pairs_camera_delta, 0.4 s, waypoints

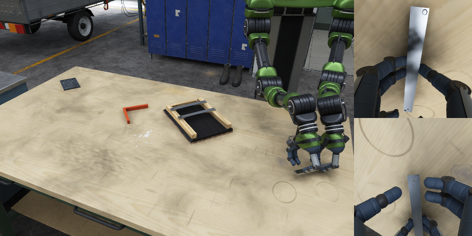R 452 185 1059, -6 90 43, -36 -42 83, 32, tips 0 -25 130, 12 24 131, -12 24 131. L 548 184 1101, -14 87 48, 36 50 -79, 14, tips 0 15 144, 12 -15 146, -12 -16 146. Base. Camera 764, 0 -85 -53

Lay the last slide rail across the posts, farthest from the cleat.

R: position x=-8 y=-39 z=-23 thumb thumb_x=+0 thumb_y=+0 thumb_z=+0 index index_x=+0 index_y=+0 index_z=+0 middle middle_x=+0 middle_y=+1 middle_z=+0 | L: position x=+0 y=-8 z=-5 rotation rx=+0.0 ry=+0.0 rz=+0.1 grip=-14 thumb thumb_x=+0 thumb_y=-18 thumb_z=-8 index index_x=+0 index_y=+17 index_z=-7 middle middle_x=+0 middle_y=+17 middle_z=-7 | base forward=+0 left=+0 turn_left=+0.0
